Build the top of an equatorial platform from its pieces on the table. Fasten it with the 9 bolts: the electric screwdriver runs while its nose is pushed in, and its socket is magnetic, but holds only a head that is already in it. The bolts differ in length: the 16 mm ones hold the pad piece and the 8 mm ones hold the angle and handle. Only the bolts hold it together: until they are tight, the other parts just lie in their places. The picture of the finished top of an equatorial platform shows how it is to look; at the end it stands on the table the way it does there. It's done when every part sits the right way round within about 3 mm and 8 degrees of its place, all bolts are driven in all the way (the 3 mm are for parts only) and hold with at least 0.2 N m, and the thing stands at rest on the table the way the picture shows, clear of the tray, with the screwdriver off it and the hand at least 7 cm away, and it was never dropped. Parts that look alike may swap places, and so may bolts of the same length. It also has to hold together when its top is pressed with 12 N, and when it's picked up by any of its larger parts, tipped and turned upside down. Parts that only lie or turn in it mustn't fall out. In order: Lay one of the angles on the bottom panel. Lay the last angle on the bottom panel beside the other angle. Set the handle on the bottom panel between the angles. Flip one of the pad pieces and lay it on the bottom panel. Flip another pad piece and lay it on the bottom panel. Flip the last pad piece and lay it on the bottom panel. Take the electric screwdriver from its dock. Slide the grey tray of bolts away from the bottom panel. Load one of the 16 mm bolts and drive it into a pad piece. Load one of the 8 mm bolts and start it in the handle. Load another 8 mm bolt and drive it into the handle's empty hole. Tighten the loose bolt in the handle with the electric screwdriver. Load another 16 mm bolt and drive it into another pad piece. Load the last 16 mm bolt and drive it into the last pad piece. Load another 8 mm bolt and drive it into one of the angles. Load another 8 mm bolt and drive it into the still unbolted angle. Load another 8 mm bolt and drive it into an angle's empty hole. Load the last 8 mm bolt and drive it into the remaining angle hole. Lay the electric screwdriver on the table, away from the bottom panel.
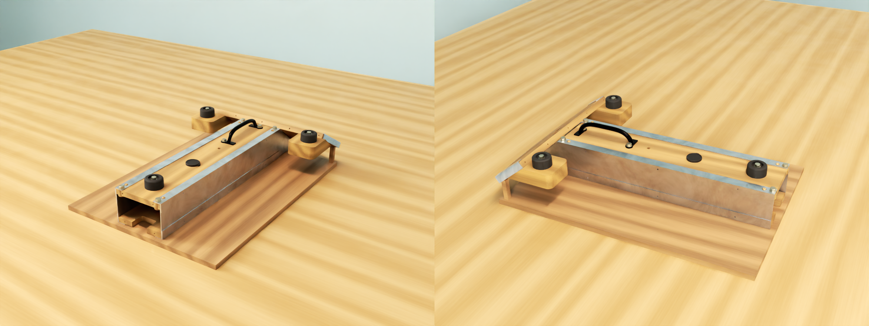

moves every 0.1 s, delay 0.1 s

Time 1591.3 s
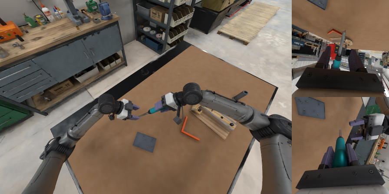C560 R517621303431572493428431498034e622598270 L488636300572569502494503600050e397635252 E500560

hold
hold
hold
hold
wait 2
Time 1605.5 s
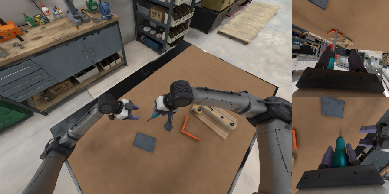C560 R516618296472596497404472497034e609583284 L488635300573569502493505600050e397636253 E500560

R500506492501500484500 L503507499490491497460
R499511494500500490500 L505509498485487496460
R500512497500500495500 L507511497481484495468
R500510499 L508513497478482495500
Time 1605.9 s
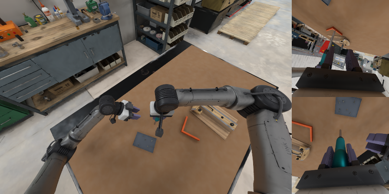C560 R515620292498600500400498497035e599579290 L490637299575566502481520596029e398638250 E500560

R500506500 L509514497476481494500
R500503500 L508514498475481494500e513516482
L508514497475482494500
L508515497475483494500
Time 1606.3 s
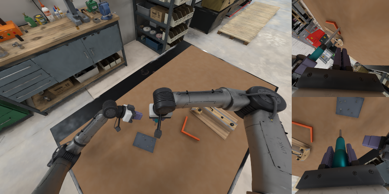C560 R515624292499600500400499497035e598580290 L493643298581559501460554574003e403645243 E500560

L507515498476484494500
L506515497475484494500
L506515495474485494500
L507515495473485494500
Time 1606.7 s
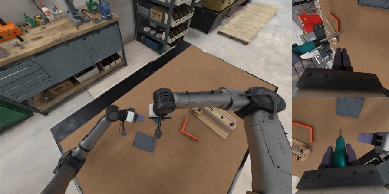C560 R515624292499600500400499497035e598581290 L497650297586551501452580536003e408651236 E500560

L507514497473486494500
L507514498473487494500
L508514497473488495500
L507514497473488495500
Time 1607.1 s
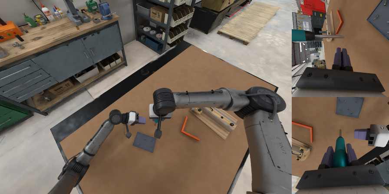C560 R515624292499600500400499497035e598581290 L500656295590543500458590490003e413655229 E500560

L506514497472488494500
L507514497471489494500
L508514497471490494500
L508514497471490494500
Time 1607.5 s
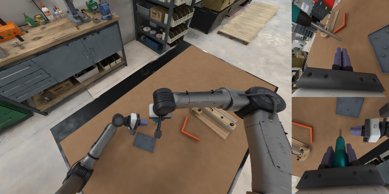C560 R515624292499600500400499497035e598581290 L503662294594534500471579446003e418658224 E500560

L508515496471491494500
L508515496471492494500
L507514498472493494500
L506512499472494495500
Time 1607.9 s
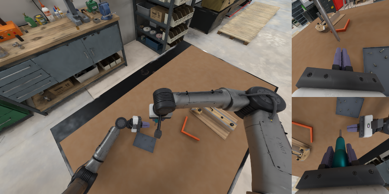C560 R515624292499600500400499497035e598581290 L506669293597524500488549414003e424661220 E500560

L507511499473495495500
L510509499477496495500
L512506499482496496500e515503496
L512502499488497498500
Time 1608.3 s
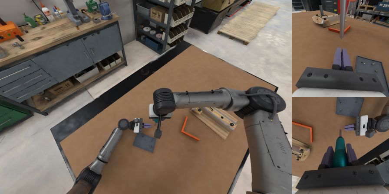C560 R515624292499600500400499497035e598581290 L510674293599516499498512401003e430662218 E500560

L511499499493499499500
L508498500
L506498501
L504498501
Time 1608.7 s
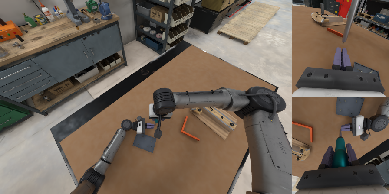C560 R515624292499600500400499497035e598581290 L514674292599513500500499400003e434663218 E500560

hold
hold
hold
hold
